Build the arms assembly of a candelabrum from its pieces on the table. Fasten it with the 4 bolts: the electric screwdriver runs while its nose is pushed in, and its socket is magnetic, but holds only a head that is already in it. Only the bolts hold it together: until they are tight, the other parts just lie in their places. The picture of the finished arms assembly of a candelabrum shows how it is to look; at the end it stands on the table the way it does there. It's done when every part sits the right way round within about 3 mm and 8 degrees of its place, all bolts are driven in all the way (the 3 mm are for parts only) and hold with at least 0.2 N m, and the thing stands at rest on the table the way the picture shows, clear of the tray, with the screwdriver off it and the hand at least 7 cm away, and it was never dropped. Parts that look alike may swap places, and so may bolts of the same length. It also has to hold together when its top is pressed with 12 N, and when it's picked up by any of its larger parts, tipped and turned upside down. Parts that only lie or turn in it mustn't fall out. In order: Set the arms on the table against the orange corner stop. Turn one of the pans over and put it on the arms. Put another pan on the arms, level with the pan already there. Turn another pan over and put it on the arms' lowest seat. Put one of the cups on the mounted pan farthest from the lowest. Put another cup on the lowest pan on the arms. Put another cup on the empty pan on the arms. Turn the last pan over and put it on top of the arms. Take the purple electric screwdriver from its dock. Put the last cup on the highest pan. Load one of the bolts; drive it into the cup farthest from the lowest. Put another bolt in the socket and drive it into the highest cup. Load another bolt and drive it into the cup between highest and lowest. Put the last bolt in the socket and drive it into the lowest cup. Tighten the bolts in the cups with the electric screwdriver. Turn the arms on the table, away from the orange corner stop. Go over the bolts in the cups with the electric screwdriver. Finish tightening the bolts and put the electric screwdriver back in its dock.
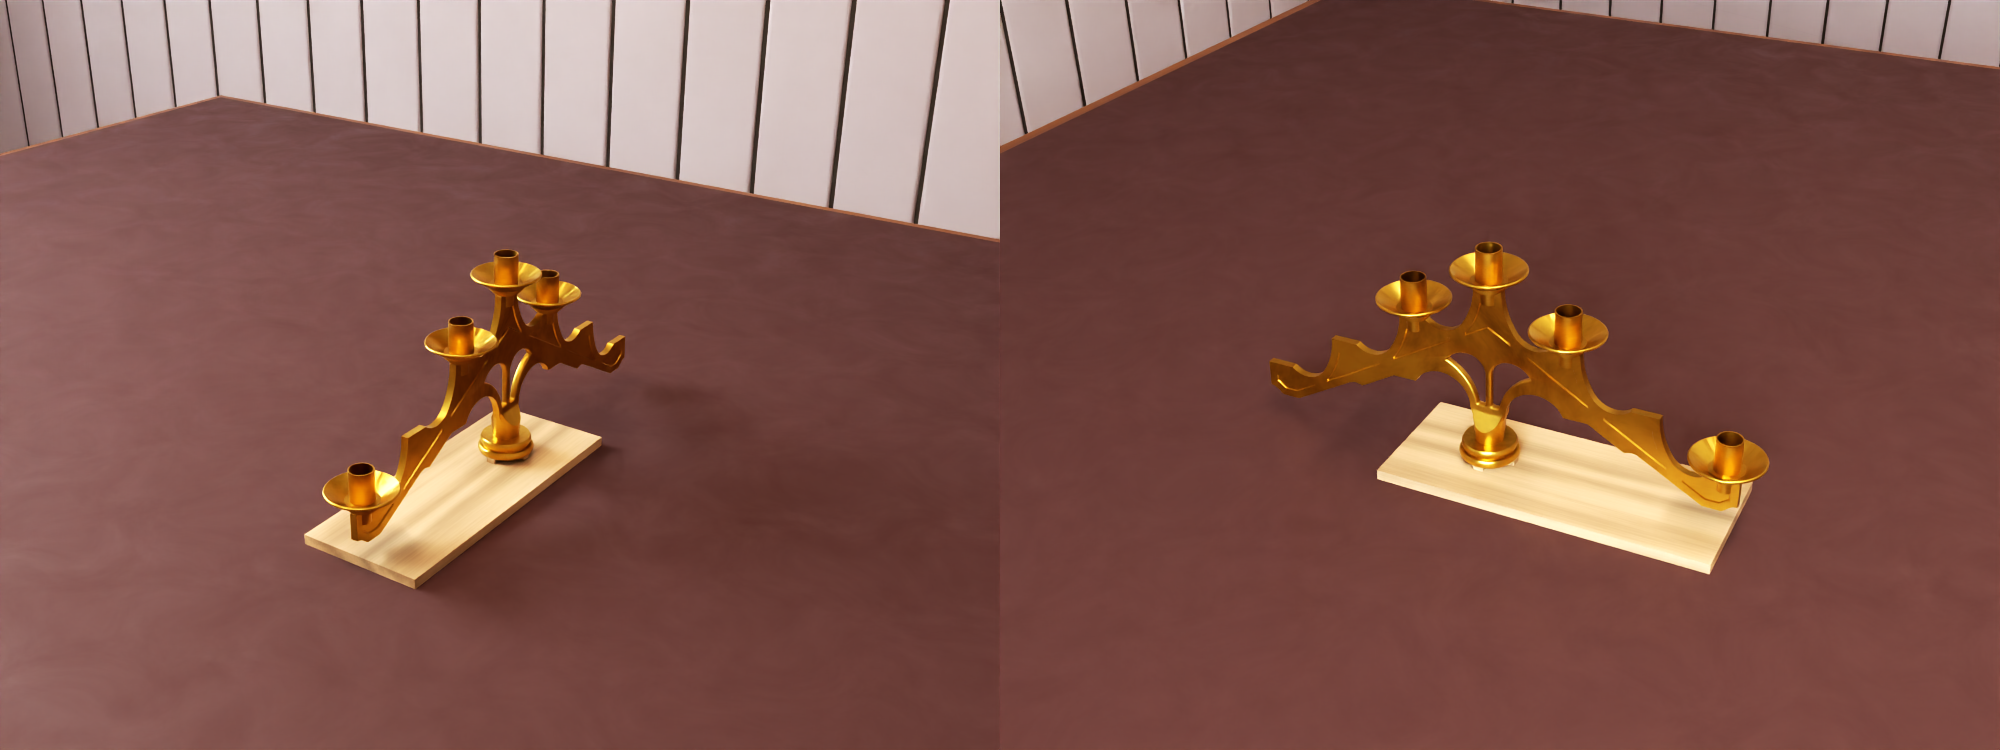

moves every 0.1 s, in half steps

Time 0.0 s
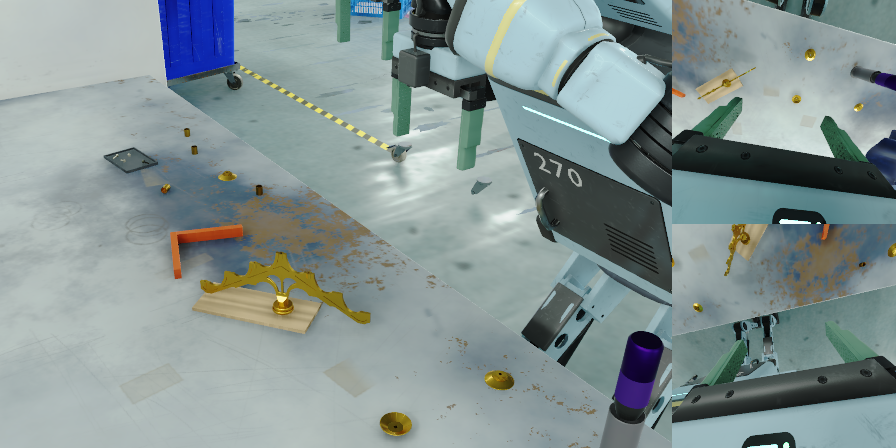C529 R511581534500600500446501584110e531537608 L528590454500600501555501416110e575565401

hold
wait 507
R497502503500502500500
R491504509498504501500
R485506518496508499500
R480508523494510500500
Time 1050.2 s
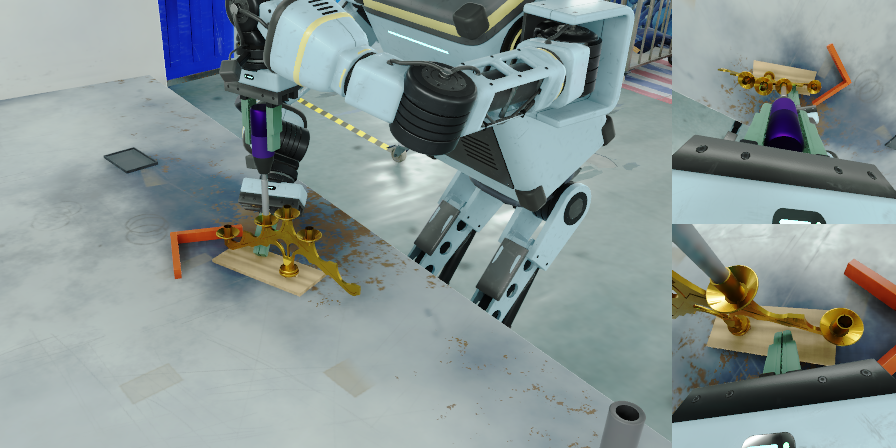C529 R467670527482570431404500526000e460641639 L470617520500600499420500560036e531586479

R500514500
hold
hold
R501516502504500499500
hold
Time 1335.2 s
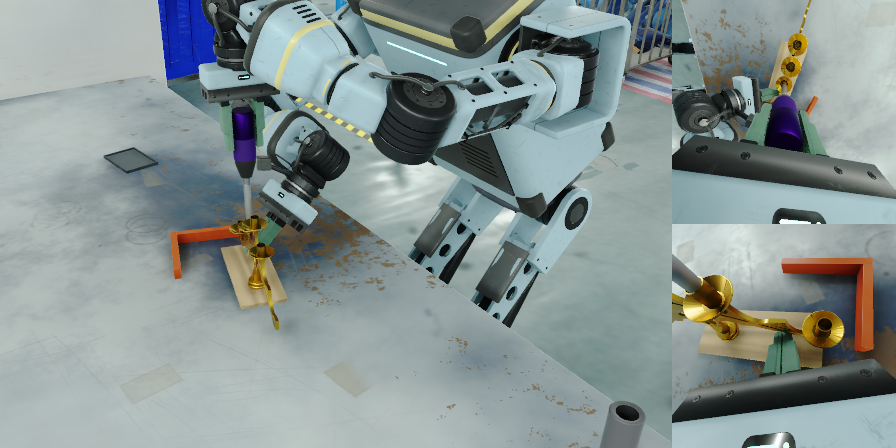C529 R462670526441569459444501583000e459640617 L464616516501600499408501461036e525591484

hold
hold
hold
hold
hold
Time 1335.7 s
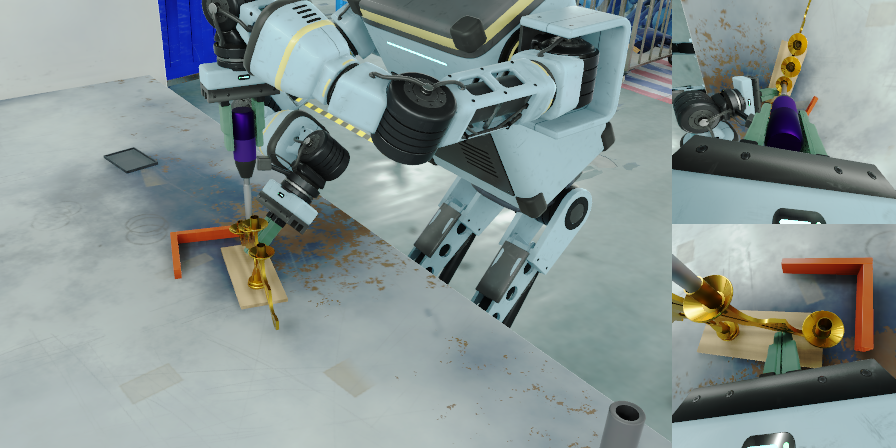C529 R462670526441569459444501583000e459640617 L464616516501600499408500461036e525591484

hold
hold
hold
hold
hold
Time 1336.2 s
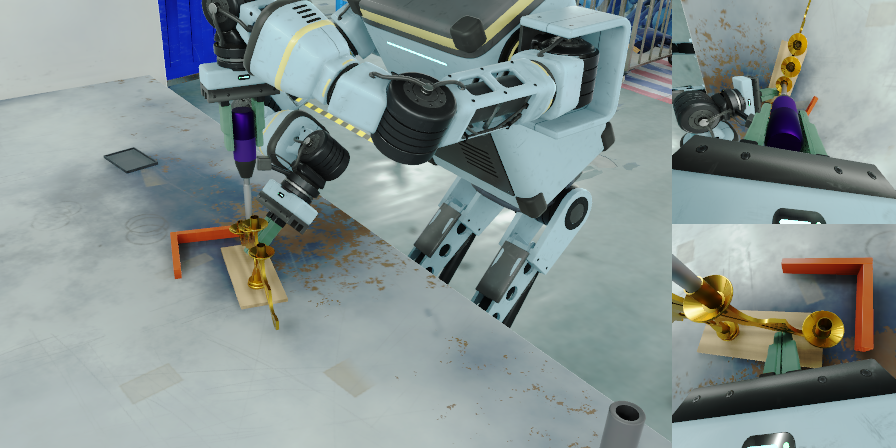C529 R462670526441569459444501583000e459640617 L464616516501600499408500461036e525591484

hold
hold
hold
hold
hold
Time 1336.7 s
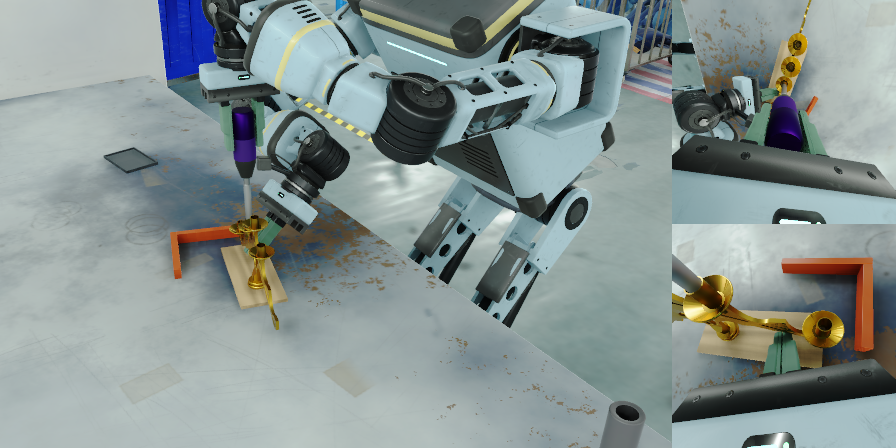C529 R462670526441569459444501583000e459640617 L464616516501600499408500461036e525591484

hold
hold
hold
hold
hold
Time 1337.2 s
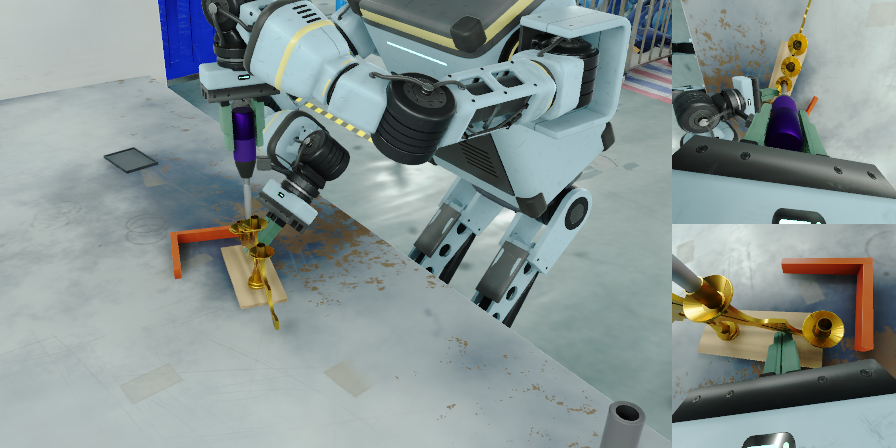C529 R462670526441569459444501583000e459640617 L464616516501600499408500461036e525591484

hold
hold
hold
hold
hold
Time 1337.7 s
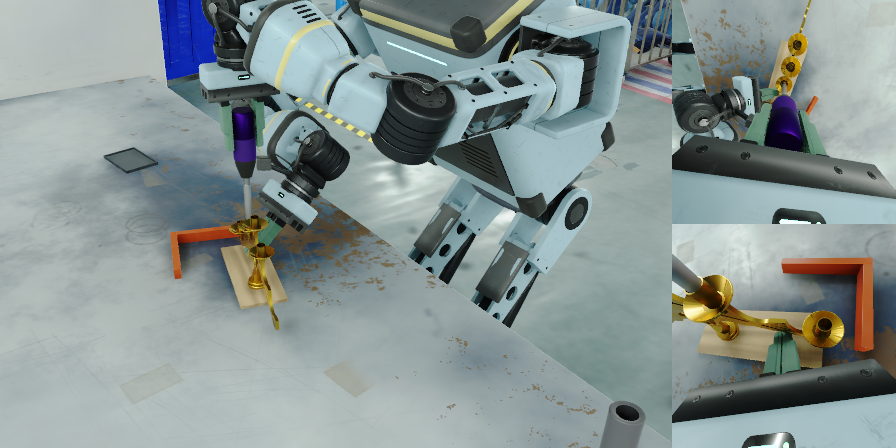C529 R462670526441569459444501583000e459640617 L464616516501600499408500461036e525591484

hold
hold
hold
hold
hold
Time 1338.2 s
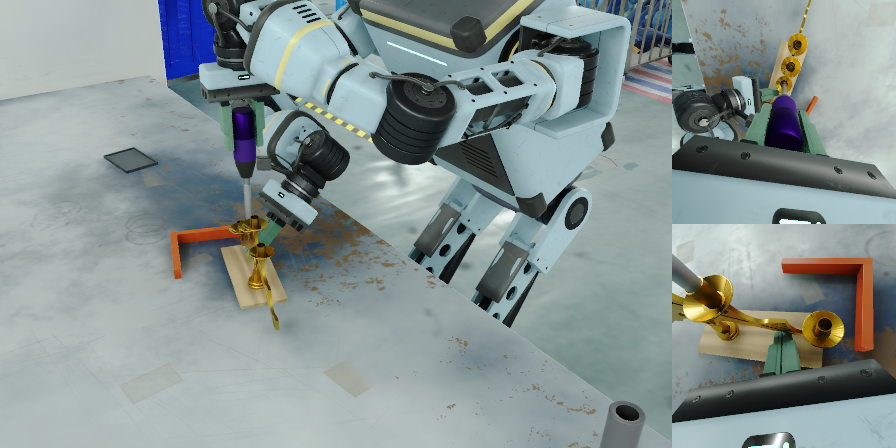C529 R462670526441569459444501583000e459640617 L464616516501600499408500461036e525591484

hold
hold
hold
hold
hold
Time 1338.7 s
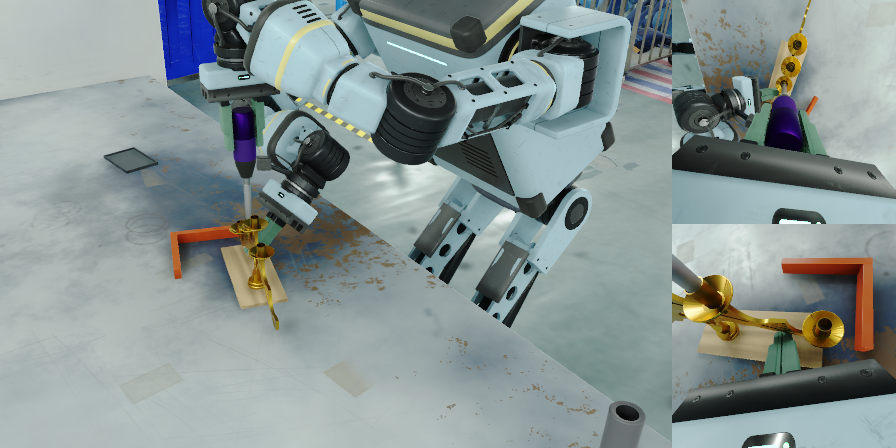C529 R462670526441569459444501583000e459640617 L464616516501600499408500461036e525591484

hold
hold
hold
hold
hold
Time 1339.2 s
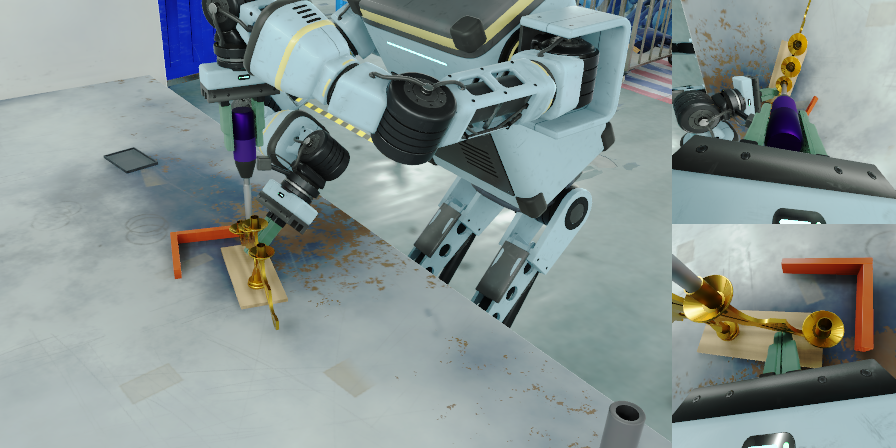C529 R462670526441569459444501583000e459640617 L464616516501600499408500461036e525591484

hold
hold
hold
hold
hold
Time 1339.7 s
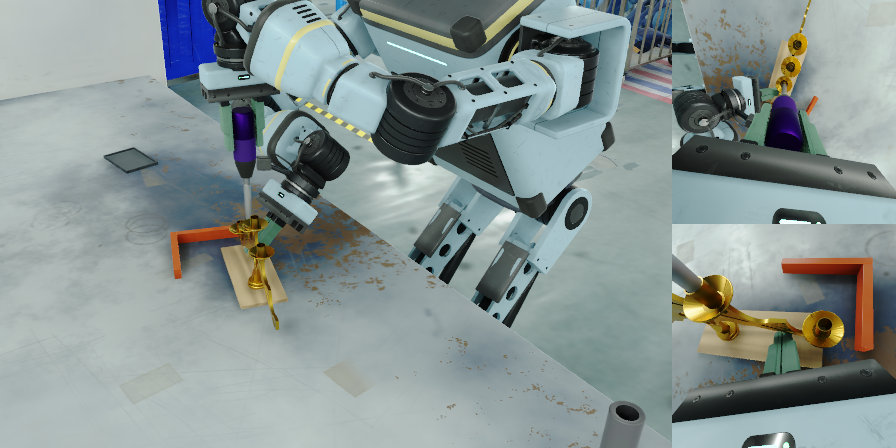C529 R462670526441569459444501583000e459640617 L464616516501600499408500461036e525591484

hold
hold
hold
hold
hold
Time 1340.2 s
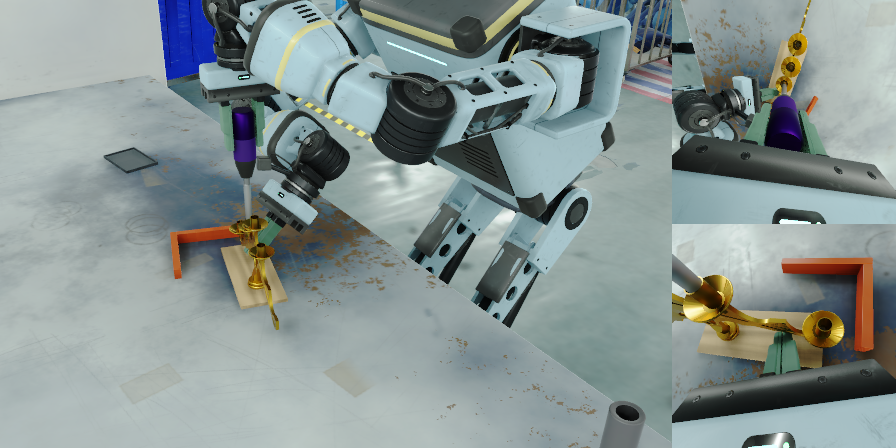C529 R462670526441569459444501583000e459640617 L464616516501600499408500461036e525591484

hold
hold
hold
hold
hold
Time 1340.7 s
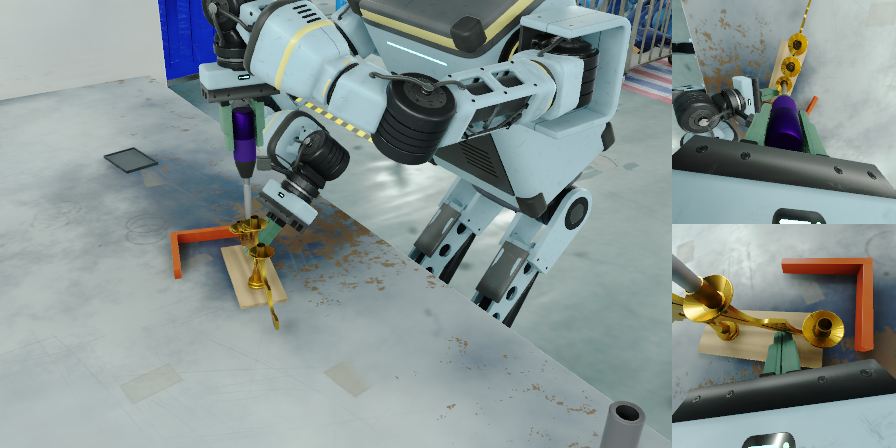C529 R462670526441569459444501583000e459640617 L464616516501600499408500461036e525591484

hold
hold
hold
hold
hold
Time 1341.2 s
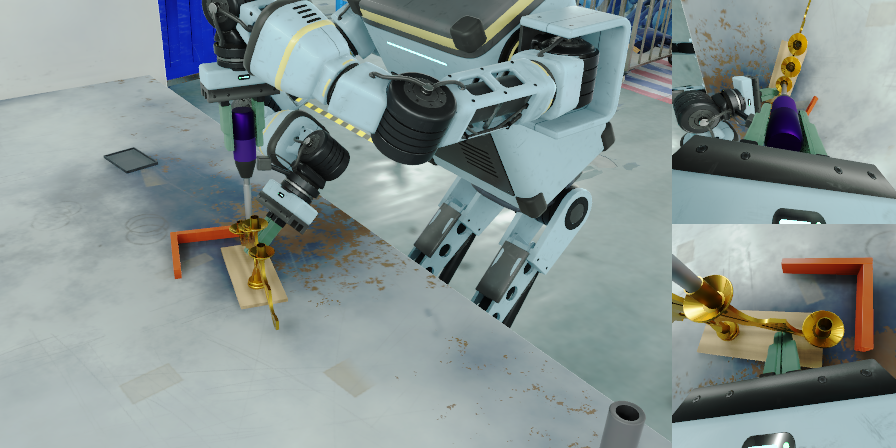C529 R462670526441569459444501583000e459640617 L464616516501600499408500461036e525591484

hold
hold
hold
hold
hold
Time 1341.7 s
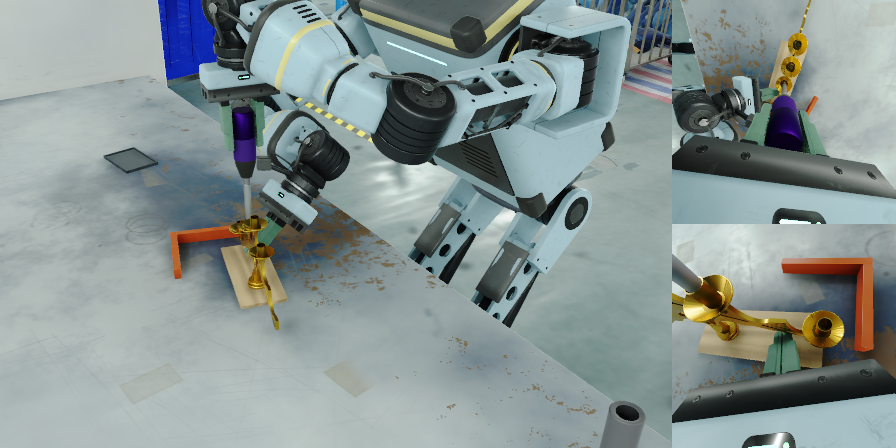C529 R462670526441569459444501583000e459640617 L464616516501600499408500461036e525591484

hold
hold
hold
hold
hold
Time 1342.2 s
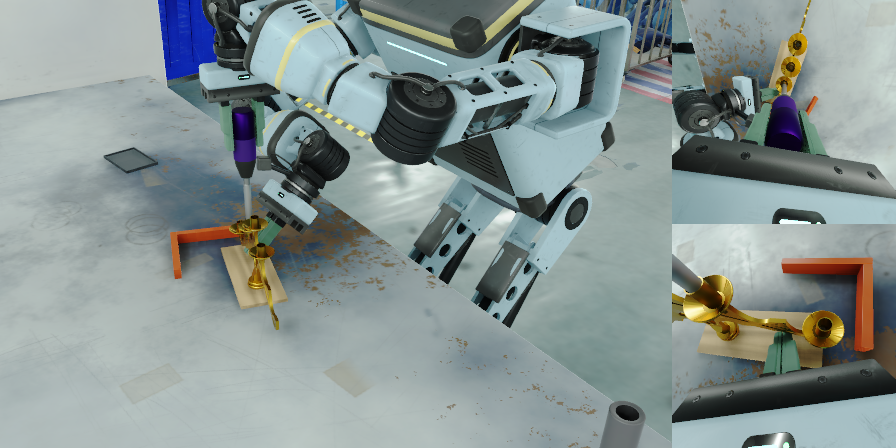C529 R462670526441569459444501583000e459640617 L464616516501600499408500461036e525591484

hold
hold
hold
hold
hold
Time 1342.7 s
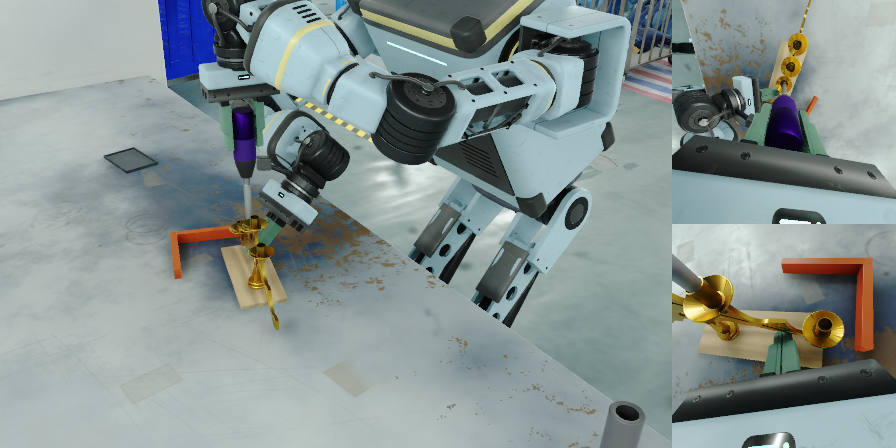C529 R462670526441569459444501583000e459640617 L464616516501600499408500461036e525591484

hold
hold
hold
hold
hold
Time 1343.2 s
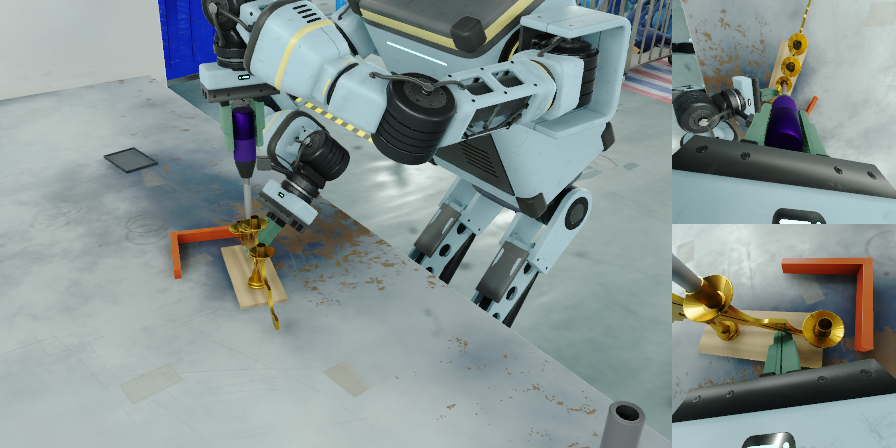C529 R462670526441569459444501583000e459640617 L464616516501600499408500461036e525591484

hold
hold
hold
hold
hold
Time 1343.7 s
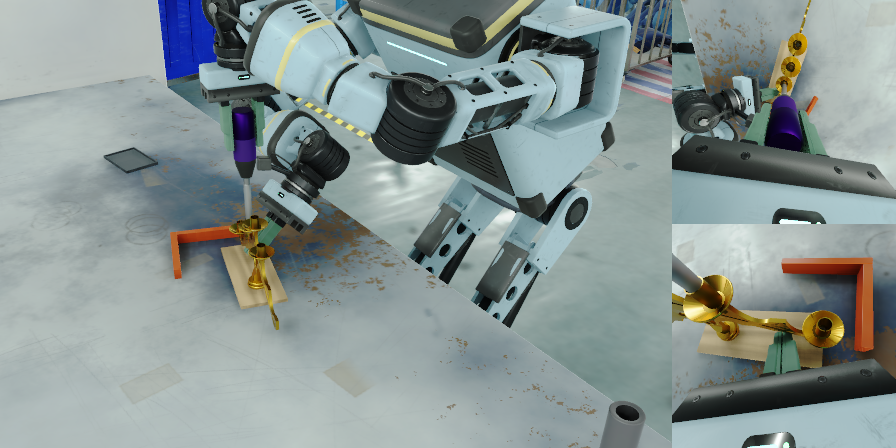C529 R462670526441569459444501583000e459640617 L464616516501600499408500461036e525591484

hold
hold
hold
hold
hold
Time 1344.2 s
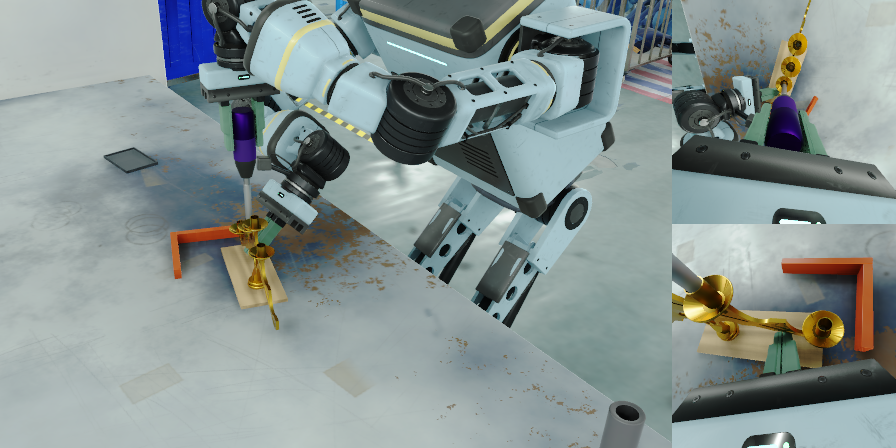C529 R462670526441569459444501583000e459640617 L464616516501600499408500461036e525591484

hold
hold
hold
hold
hold
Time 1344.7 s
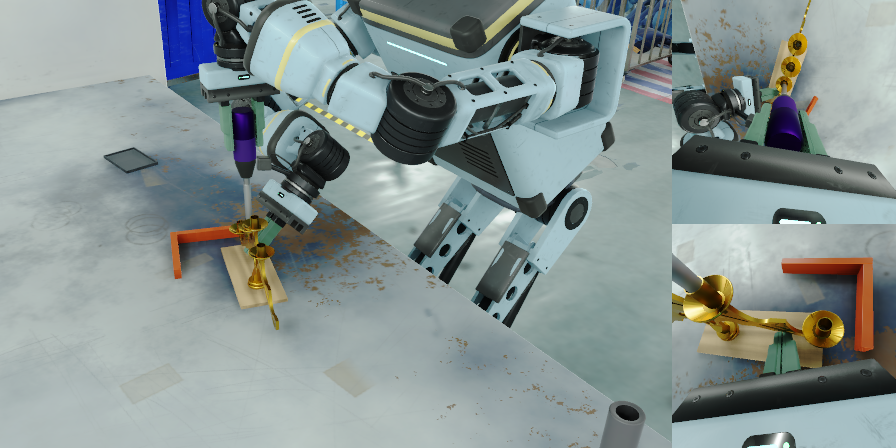C529 R462670526441569459444501583000e459640617 L464616516501600499408501461036e525591484

hold
hold
hold
hold
hold
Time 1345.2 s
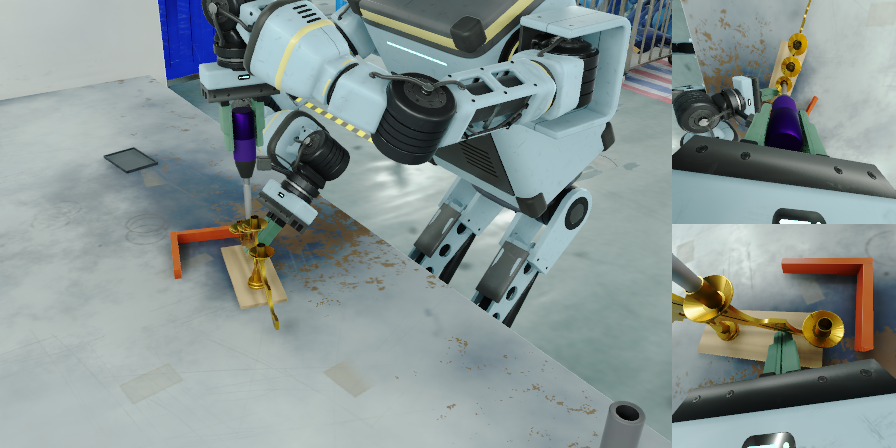C529 R462670526441569459444501583000e459640617 L464616516501600499408500461036e525591484

hold
hold
hold
hold
hold
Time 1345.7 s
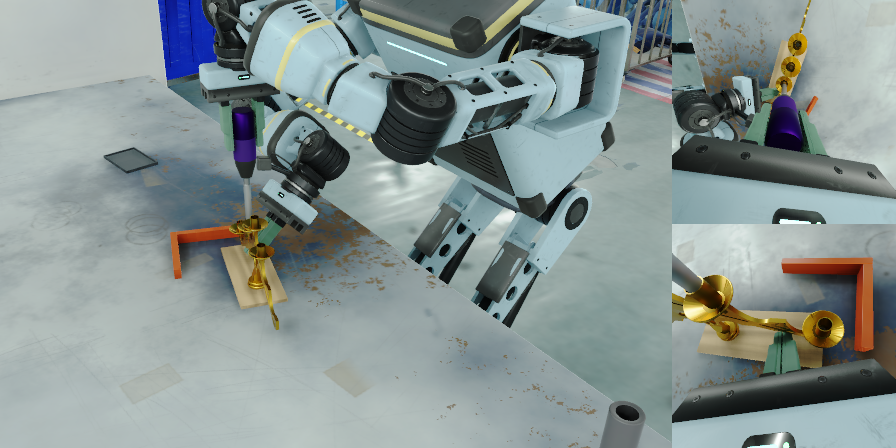C529 R462670526441569459444501583000e459640617 L464616516501600499408500461036e525591484

hold
hold
hold
hold
hold
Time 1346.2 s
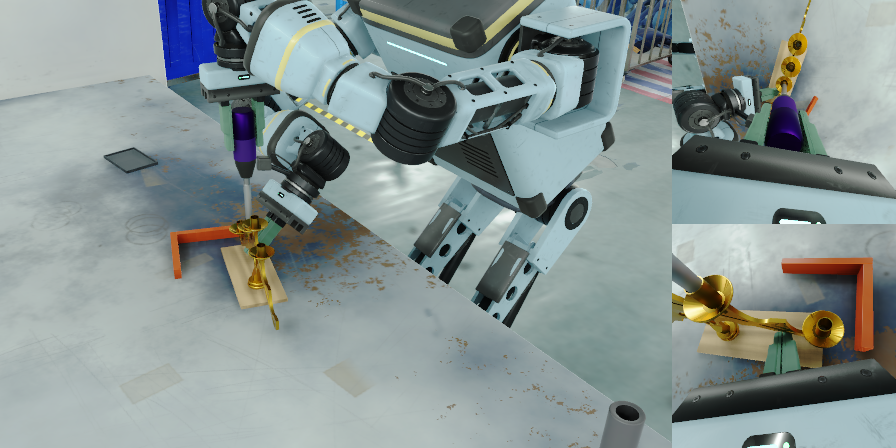C529 R462670526441569459444501583000e459640617 L464616516501600499408500461036e525591484

hold
hold
hold
hold
hold
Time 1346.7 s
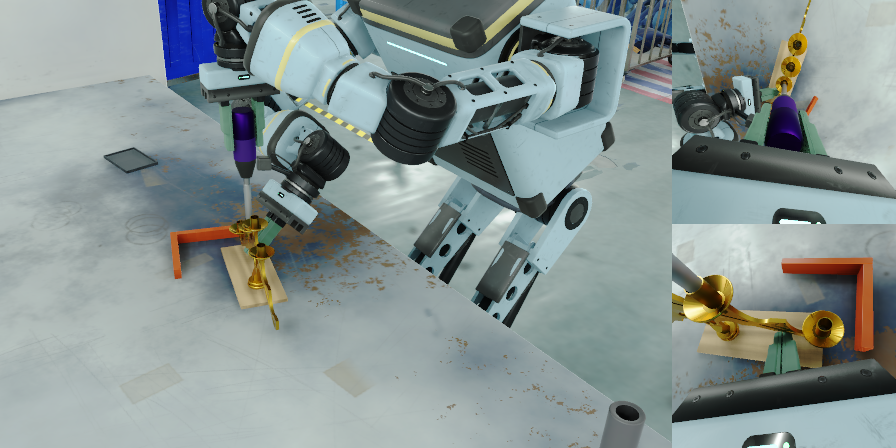C529 R462670526441569459444501583000e459640617 L464616516501600499408500461036e525591484

hold
hold
hold
hold
hold
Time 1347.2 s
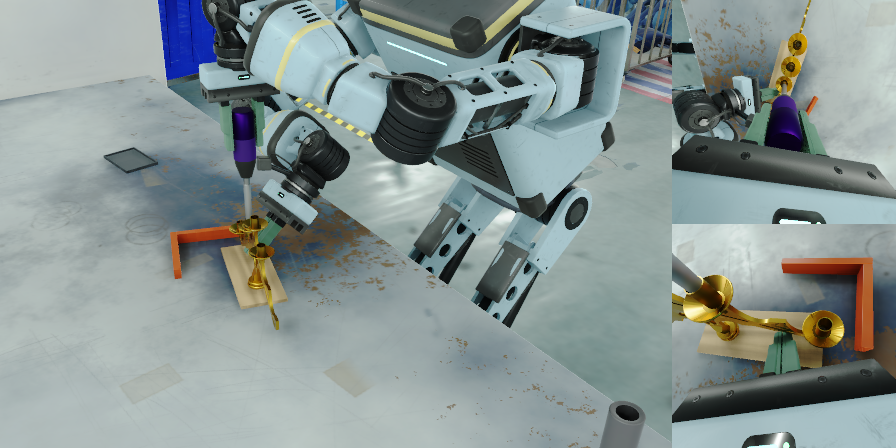C529 R462670526441569459444501583000e459640617 L464616516501600499408500461036e525591484

hold
hold
hold
hold
hold
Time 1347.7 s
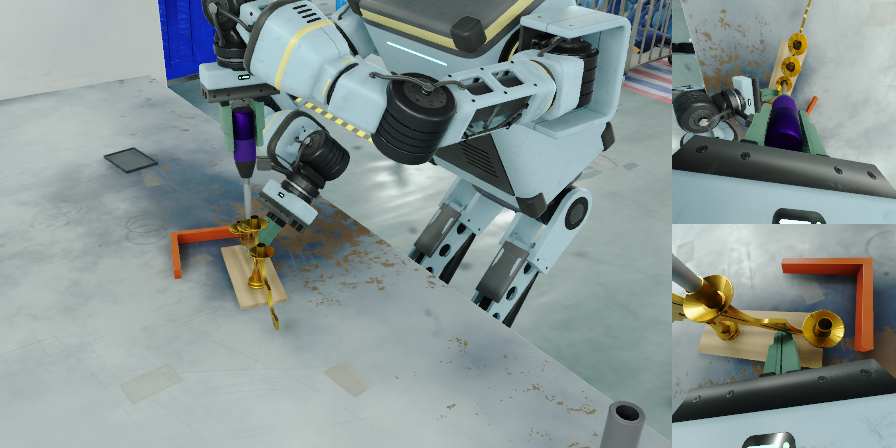C529 R462670526441569459444501583000e459640617 L464616516501600499408500461036e525591484

hold
hold
hold
hold
hold
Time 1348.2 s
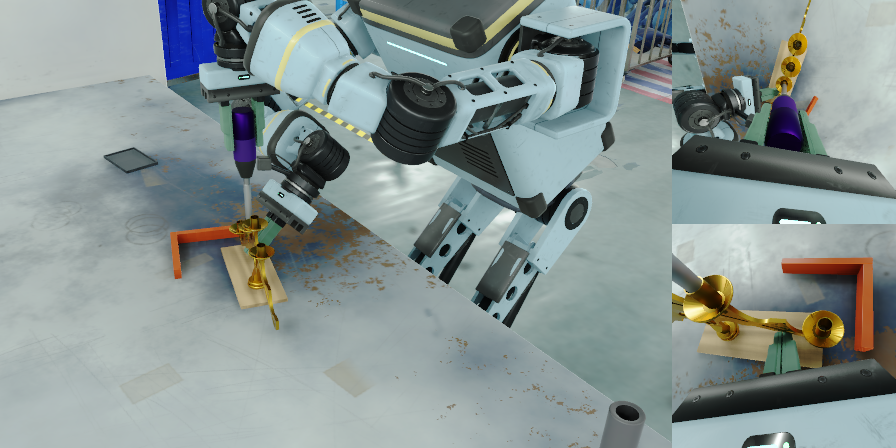C529 R462670526441569459444501583000e459640617 L464616516501600499408500461036e525591484

hold
hold
hold
hold
hold
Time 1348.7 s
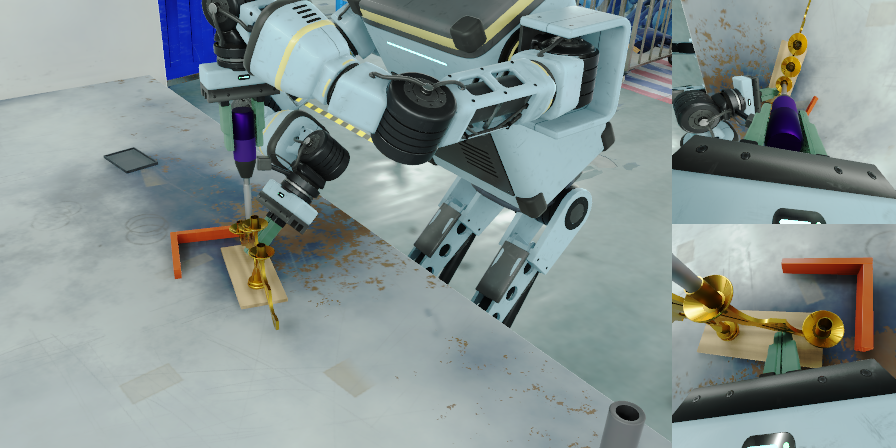C529 R462670526441569459444501583000e459640617 L464616516501600499408500461036e525591484

hold
hold
hold
hold
hold
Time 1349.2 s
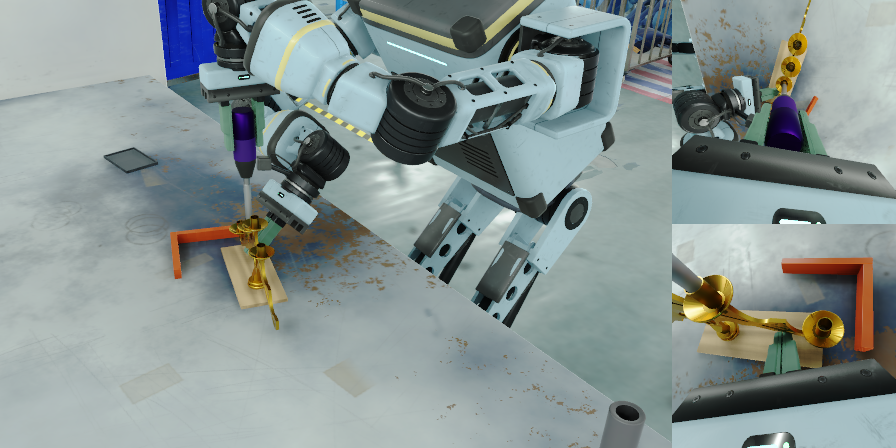C529 R462670526441569459444501583000e459640617 L464616516501600499408500461036e525591484

hold
hold
hold
hold
hold
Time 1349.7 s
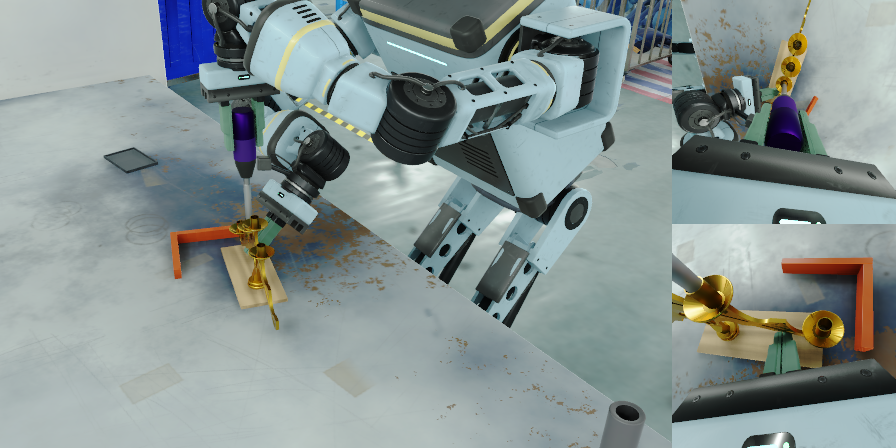C529 R462670526441569459444501583000e459640617 L464616516501600499408500461036e525591484

hold
hold
hold
hold
hold
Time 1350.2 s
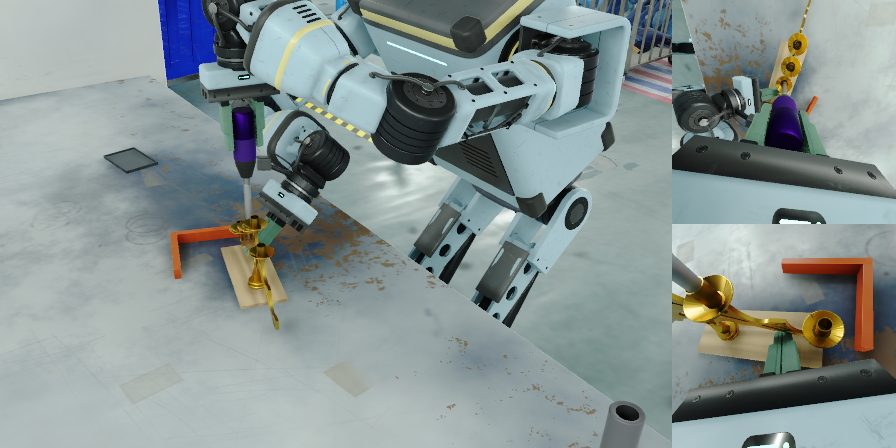C529 R462670526441569459444501583000e459640617 L464616516501600499408500461036e525591484

hold
hold
hold
hold
hold
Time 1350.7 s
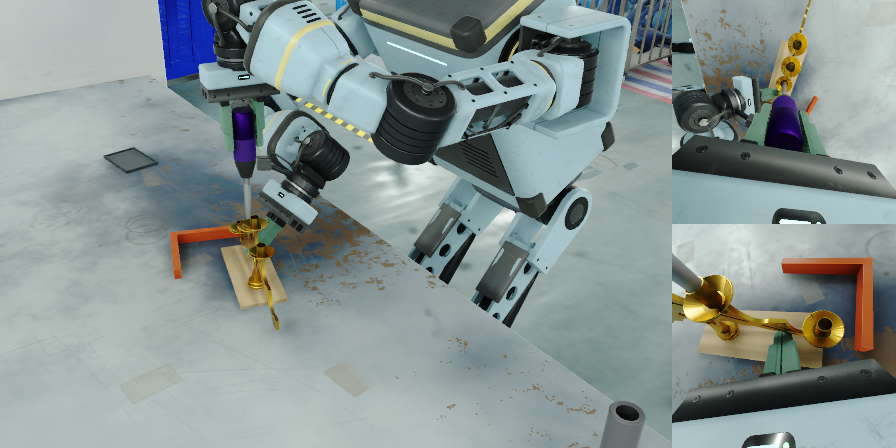C529 R462670526441569459444501583000e459640617 L464616516501600499408500461036e525591484

hold
hold
hold
hold
hold
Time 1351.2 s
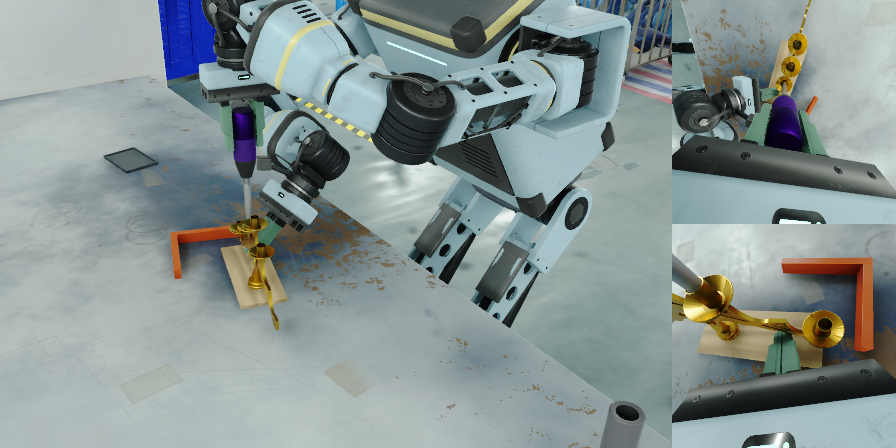C529 R462670526441569459444501583000e459640617 L464616516501600499408500461036e525591484

hold
hold
hold
hold
hold
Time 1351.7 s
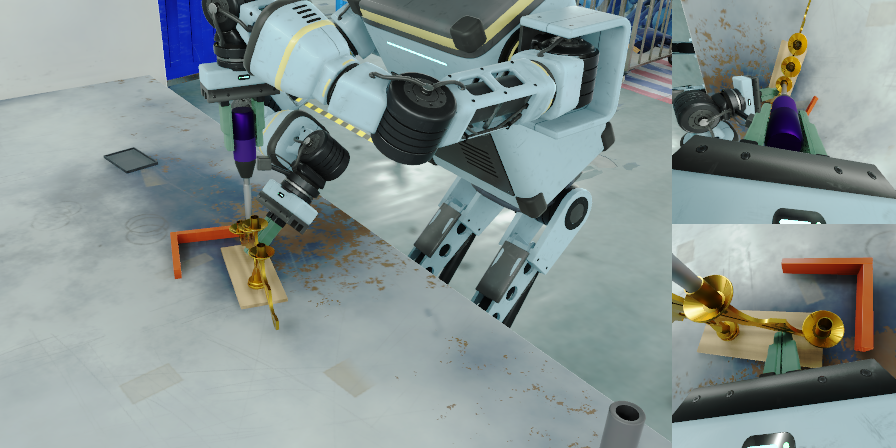C529 R462670526441569459444501583000e459640617 L464616516501600499408500461036e525591484

hold
hold
hold
hold
hold
